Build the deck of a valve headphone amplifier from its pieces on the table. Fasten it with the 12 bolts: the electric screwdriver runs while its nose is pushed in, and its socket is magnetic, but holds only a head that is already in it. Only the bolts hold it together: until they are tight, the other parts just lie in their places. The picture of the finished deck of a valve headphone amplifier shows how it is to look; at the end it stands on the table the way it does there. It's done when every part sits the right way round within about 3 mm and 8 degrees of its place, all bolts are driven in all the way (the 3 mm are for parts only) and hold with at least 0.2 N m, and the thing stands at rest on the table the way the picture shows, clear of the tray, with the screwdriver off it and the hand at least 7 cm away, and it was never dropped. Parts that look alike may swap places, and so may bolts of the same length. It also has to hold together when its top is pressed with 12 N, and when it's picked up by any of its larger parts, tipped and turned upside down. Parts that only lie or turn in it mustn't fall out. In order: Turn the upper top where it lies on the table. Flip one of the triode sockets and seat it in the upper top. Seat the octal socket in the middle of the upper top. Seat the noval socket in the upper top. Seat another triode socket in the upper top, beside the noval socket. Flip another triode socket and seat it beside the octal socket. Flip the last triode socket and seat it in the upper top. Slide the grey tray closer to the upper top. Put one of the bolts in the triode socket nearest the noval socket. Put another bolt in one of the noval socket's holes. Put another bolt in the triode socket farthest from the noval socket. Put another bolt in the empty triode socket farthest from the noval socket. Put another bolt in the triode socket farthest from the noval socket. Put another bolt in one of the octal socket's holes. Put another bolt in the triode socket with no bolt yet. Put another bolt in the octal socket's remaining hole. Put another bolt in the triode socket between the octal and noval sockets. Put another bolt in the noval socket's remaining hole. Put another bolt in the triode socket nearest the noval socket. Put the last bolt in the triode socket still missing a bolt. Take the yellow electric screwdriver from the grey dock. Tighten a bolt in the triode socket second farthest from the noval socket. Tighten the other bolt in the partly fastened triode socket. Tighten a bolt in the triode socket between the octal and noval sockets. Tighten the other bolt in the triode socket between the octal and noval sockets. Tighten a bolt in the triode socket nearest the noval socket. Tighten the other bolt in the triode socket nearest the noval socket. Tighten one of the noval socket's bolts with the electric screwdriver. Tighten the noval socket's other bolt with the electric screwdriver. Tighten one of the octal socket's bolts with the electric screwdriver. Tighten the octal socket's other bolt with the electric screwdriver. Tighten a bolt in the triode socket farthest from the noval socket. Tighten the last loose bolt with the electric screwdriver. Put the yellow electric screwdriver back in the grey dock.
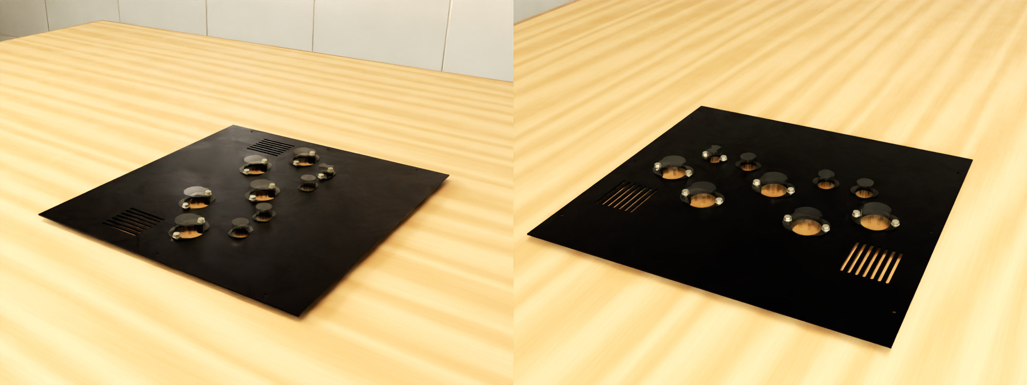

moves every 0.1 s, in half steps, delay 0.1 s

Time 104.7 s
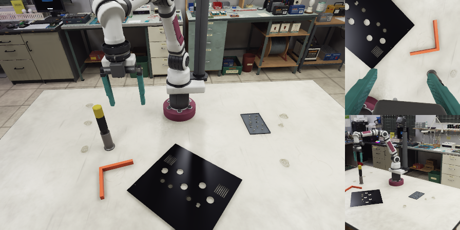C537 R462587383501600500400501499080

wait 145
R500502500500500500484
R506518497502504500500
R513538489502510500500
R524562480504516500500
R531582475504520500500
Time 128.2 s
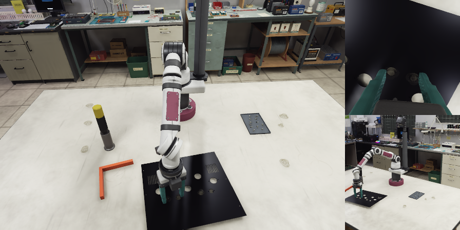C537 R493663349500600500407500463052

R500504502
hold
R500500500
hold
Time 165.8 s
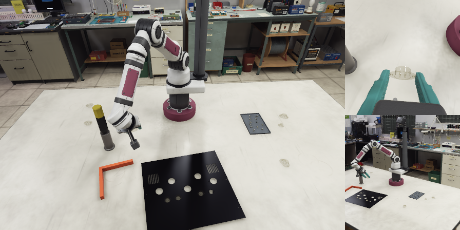C537 R455644412492575565596487526041

R504576484497498514500
R503566492
R502550496
R502532498
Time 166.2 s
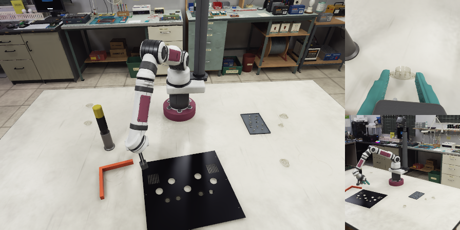C537 R456660408481573566596500528041

R502516500
R502508500
hold
R500502500
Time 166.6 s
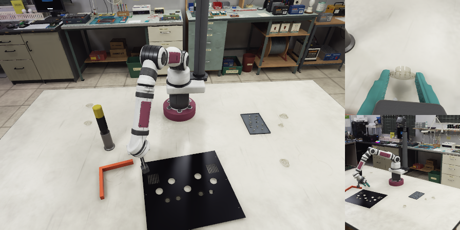C537 R456664408481574565596500528041

hold
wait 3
R500500500500500500515
R500500500500500500511
hold
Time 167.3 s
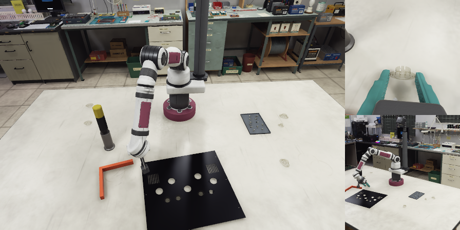C537 R456665408481574565596500528045

hold
hold
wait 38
R502486496
R505466492500502500484
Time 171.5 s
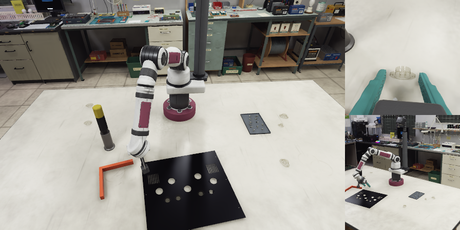C537 R456665408481574565596500528052

R513440493498506498500
R520424500496514496500
R535424517491532489500
R549436535486552483500
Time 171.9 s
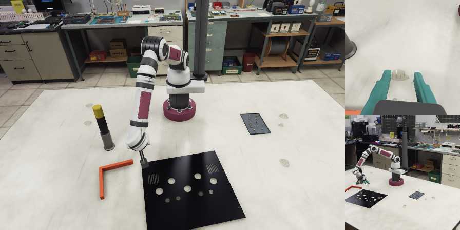C537 R459654407485575564597499524036

R556452546484564480500
R556464548486568479500
R552472545490568479500
R548476543494570481500
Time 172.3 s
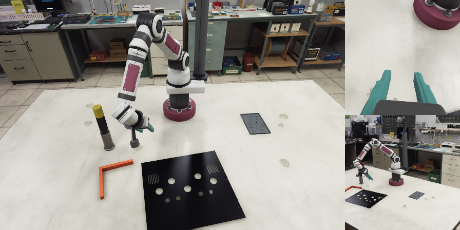C537 R469643415519582555598488485036

R543480538496570484500
R535484533498570484500
R525486529500570484500
R520490524500570484500
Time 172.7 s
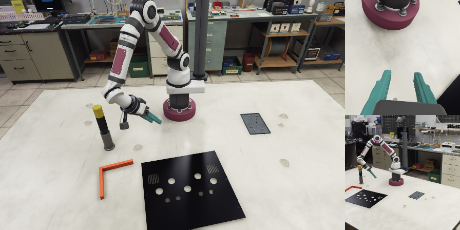C537 R477639423550580533578475442036

R514494517502568484500
R511496513504568484500
R505498509506568484500
R499500506506568482500
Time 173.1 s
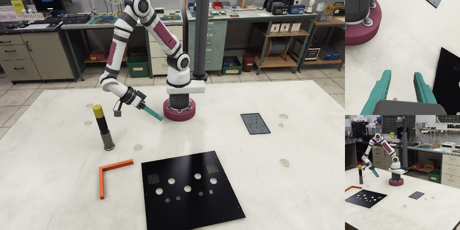C537 R480637427568573503538469413036

R496504504508566483500
R492506503508566483500
R488508499508566483500
R480508494508566483500
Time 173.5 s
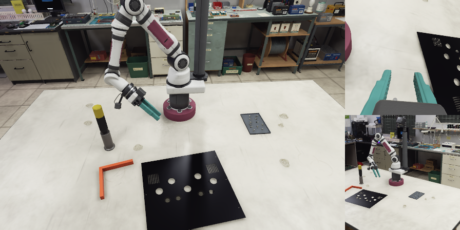C537 R479638428571564472489471405036

R473512491510566483500
R465514489510564481500
R455520484512566483500
R446526477511566485500
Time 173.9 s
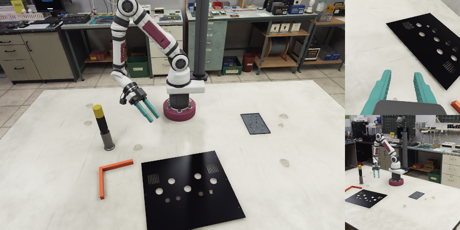C537 R474640426559558444443481420036

R436534472513566487500
R431544465515564487500
R437556464515556489500
R451564469515542493500
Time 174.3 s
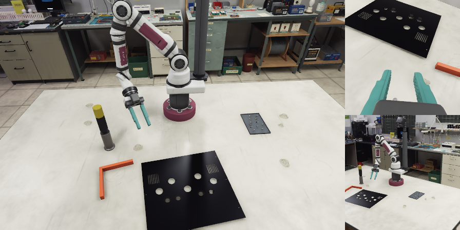C537 R461647421535558427412495454036

R470560477510526499500
R487552485
R497532492
R500514498
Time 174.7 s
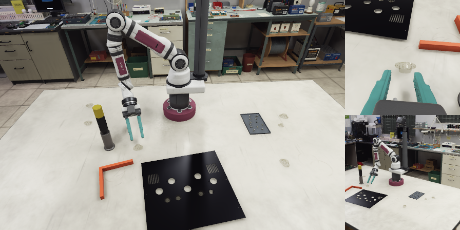C537 R455659416522562425404501473036

hold
R500500500
hold
hold
hold
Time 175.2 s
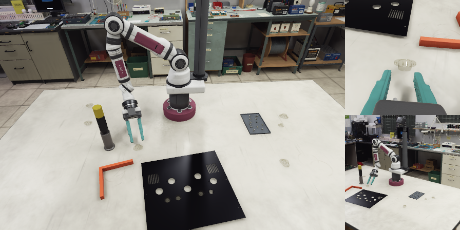C537 R455661416522563425404501473036

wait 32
R501502494500498500500
R500508484500496500500
R500512480500496500500
R502514480
R504512484
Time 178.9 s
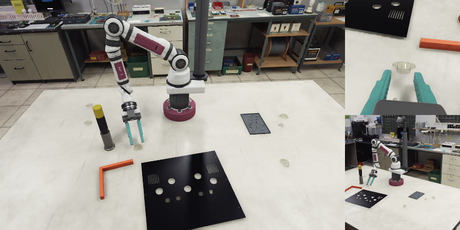C537 R455663413523563426404501470036

R503510488
R501506492
hold
R500500498
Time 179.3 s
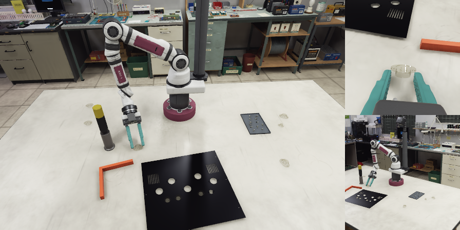C537 R455665410523563426404501470036

R500500498500500500464
hold
hold
hold
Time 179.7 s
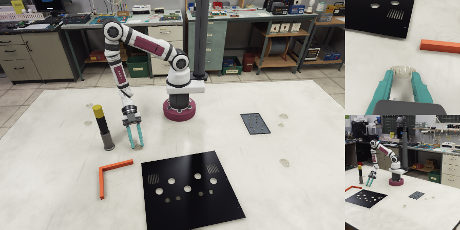C537 R455665410524563426405501470024

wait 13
R500496500
R500478500
R502458498500496504500
R511450493498484518500
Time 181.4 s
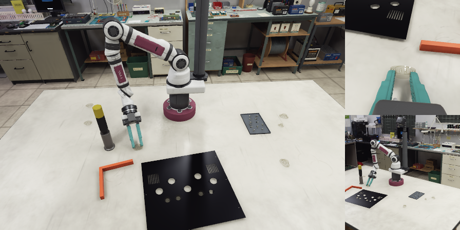C537 R455663410523563426404501471023

R521454488497468532500
R526468482496456544500
R528482479495450548500
R530492479493448548500
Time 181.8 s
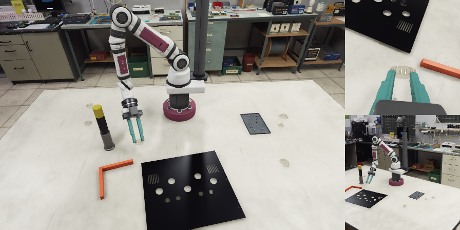C537 R458654408524567430414481453023

R530496479493448548500
R528498479493448548500
R528498479491446547500
R526496476491446547500
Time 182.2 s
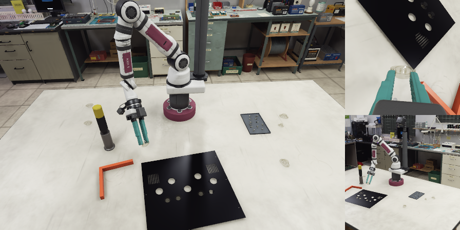C537 R464653403524573437448455428023

R525496472492446545500
R525498468492444545500
R523500466490444543500
R522498462488444543500
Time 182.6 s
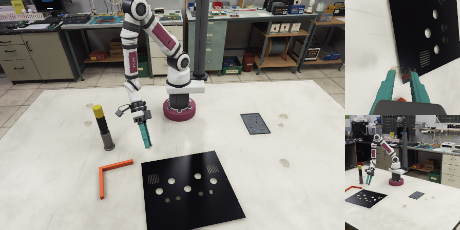C537 R470652397523578442496441419023

R518498458488444543500
R516498455488444543500
R515498451488444543500
R515498445486444543500
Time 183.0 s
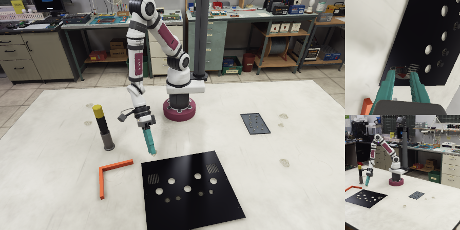C537 R474652389521581445546442432023

R516500441486444543500
R514500437486444543500
R512500435486444545500
R513502431486446545500
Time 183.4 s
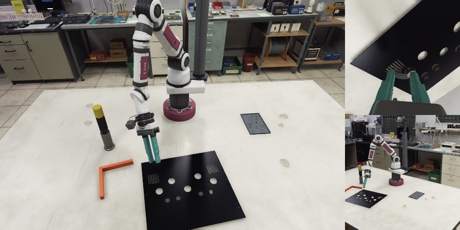C537 R477652377517582446583458463023

R513506429486446545500
R513512429486448543500
R510518435488452539500
R506528454491468527500
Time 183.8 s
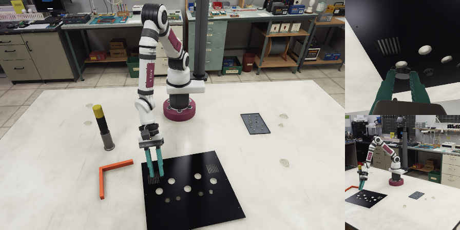C537 R480654363513582444599486502023

R502532474494484516500
R501522490
R498508496498498502500
R498502500
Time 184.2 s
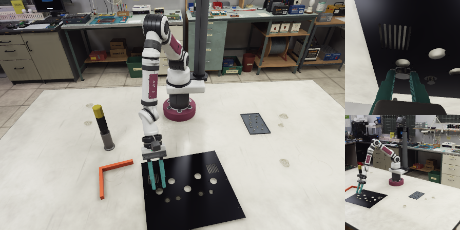C537 R482659356510582443598500518023

hold
hold
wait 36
R500504498
R500510496498500500500
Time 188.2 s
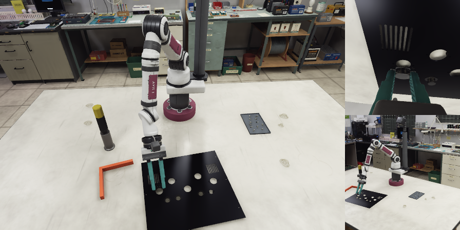C537 R481659356510581443598500518023

R500512496
R500510500
R502508500
R502506500
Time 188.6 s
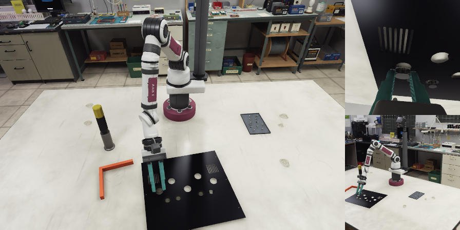C537 R482661356511581442598500518023

R502504498496500500500
R502502496494500497500
R502502496492500497500
R502502498492500497500
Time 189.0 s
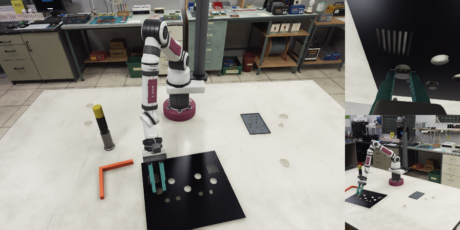C537 R482662356511579440598500518023

R500502500
R498502500498500500500
R498502500498500500500
R500504500496500500500
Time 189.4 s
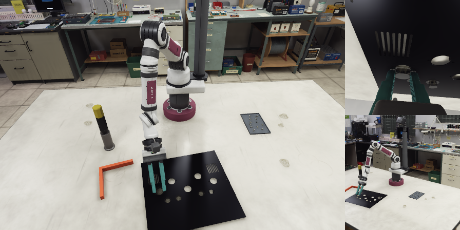C537 R482662355512577437598500518023

R502504500492500497500
R502506500490500497500
R502504502492500497500
R502504502498500500500
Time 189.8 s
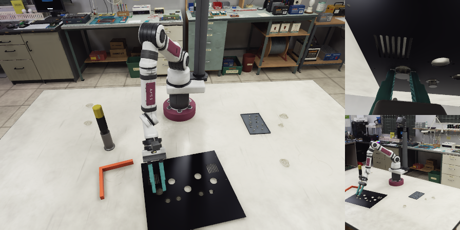C537 R482662355513572432598500518023

hold
hold
hold
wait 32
R500504500500500498515
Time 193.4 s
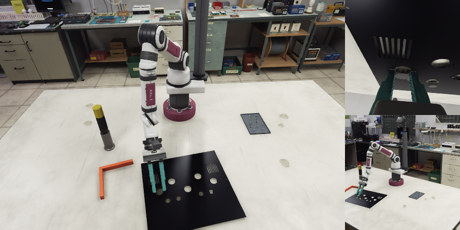C537 R482662355512572431598500518023

R500502500500500498510
hold
hold
hold
hold
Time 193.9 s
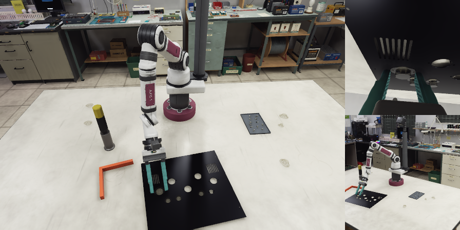C537 R482662355513571431598500518038

R502502500502500500505
R502502500
hold
hold
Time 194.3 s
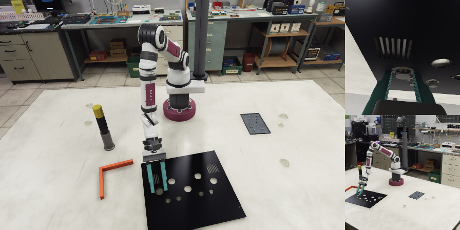C537 R482662355512572432598500518033

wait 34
R500500500
R498484504
R499464510500498500540
R522454518499480508540
R552456525498460516540
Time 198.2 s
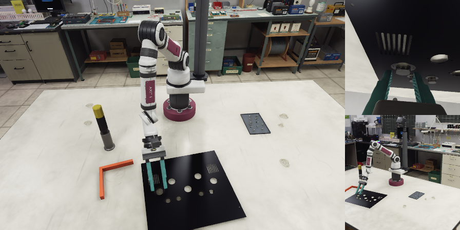C537 R482659356513572432598500518033

R572466525496442520540
R580478524496434522528
R584488522494430524500
R584490522492430523500
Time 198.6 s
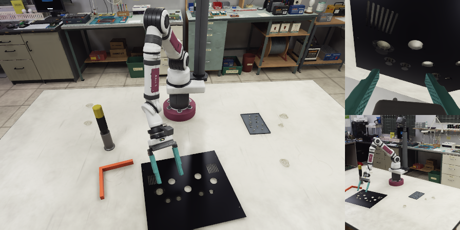C537 R494652361526573437585513551079

R584492520488430521500
R582494520488428521500
R580496520486428521500
R578494520484430521500
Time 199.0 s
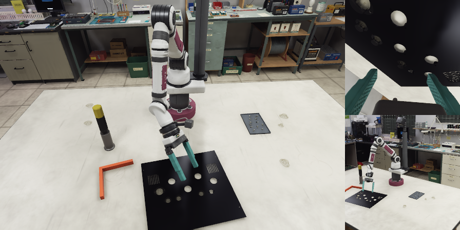C537 R511650366542575449548530582080

R577492517482430520500
R575492517482430520500
R573494517482430518500
R571494519480430518500
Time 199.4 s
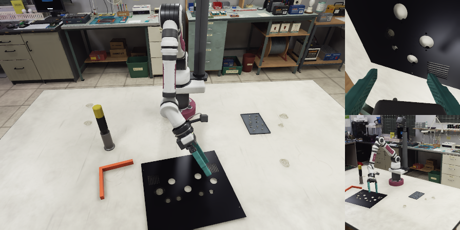C537 R527649369551577463500544590080

R571494517478432518500
R571494517478432518500
R569496517478432516500
R567496518476432516500
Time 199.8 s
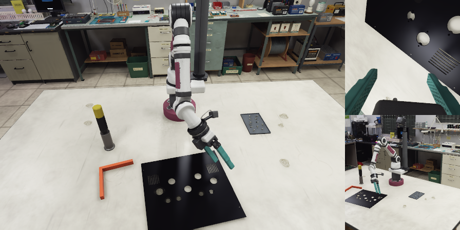C537 R541648373555580477453552571080

R569496519474432516500
R569496517474432516500
R567494514475434514500
R567494514475434514500
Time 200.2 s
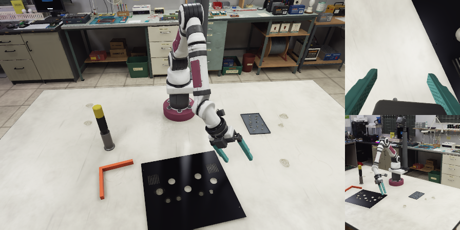C537 R555647376553584489421553530080

R567494514475434514500
R569496515473434513500
R569494515473434513500
R569494515473434513500
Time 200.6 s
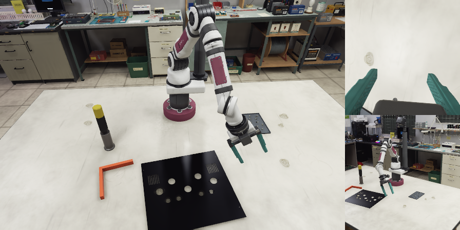C537 R568646379547588497413545481080

R569496515471434511500
R569498517471436511500
R569496515471436511500
R569496515471436513500
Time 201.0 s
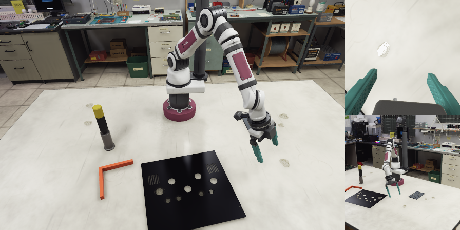C537 R582646382539592499429529435080

R569502515471438511500
R567510514471442509500
R549522511477456508500
R529532507485474505500
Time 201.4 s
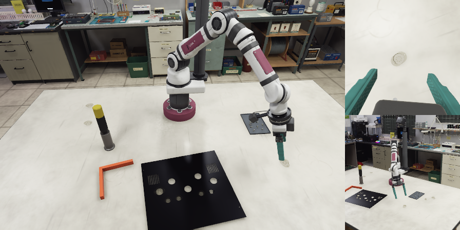C537 R596646385531595495463507407080

R512526503494488501500
hold
hold
R500500500
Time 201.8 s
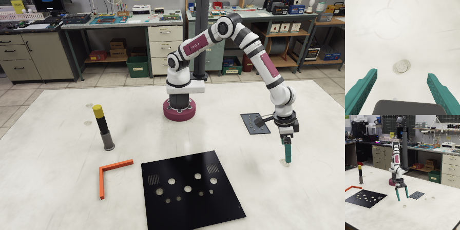C537 R600651386530595493476500403080

hold
hold
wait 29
R500500500500498500460
R502502500501486506460
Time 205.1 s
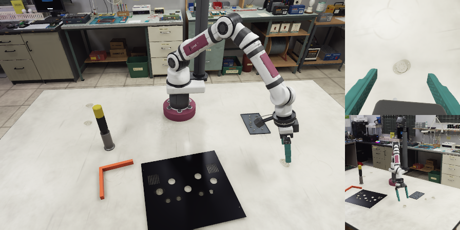C537 R600651386530595493475500403080

R504502500501472514460
R508504499500456522500
R508508499499448528470
R508516497499446532500
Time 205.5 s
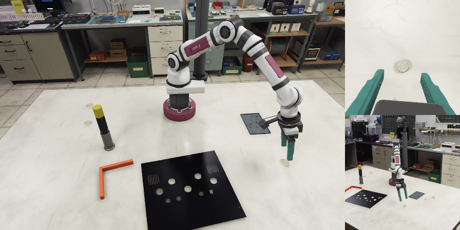C537 R601651386522597498494499400051

R508522497497450532500
R508534497496466522500
R506538499497482512500
R502526500
